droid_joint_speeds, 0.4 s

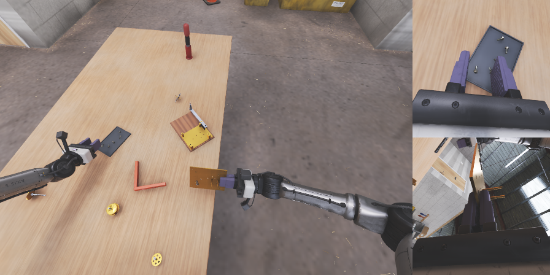R joints 60 43 -105 105 18 32 66, 391 -28 126, -4 100 0, -85 -4 52, 3. L joints 67 81 -115 94 -56 -24 -32, 490 563 72, 89 1 -45, 1 -100 0, 34. Torso joints 338. Base. Head 8 60. Camera 226 10 711, 50 7 -87, 14 -99 0

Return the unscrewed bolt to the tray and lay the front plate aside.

[0.09, 0.05, -0.24, 0.19, 0.39, -0.05, 0.49, 1.00, 0.00, 0.01, 0.00, 0.01, 0.01, 0.00, -0.01, 0.64, -0.002, 0.000, 0.000, 0.000, 0.00, 0.00]
